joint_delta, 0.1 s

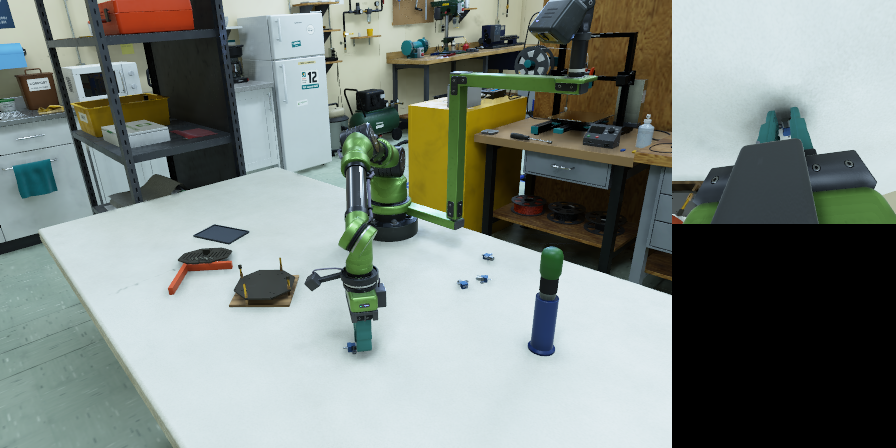R joints -31 62 20 55 -42 78 -120, 442 370 19, 0 0 -100, 55 84 0, 20. Camera 946 965 590, -56 -73 -38, -77 63 -6

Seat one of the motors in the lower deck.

R500504500503501492505500
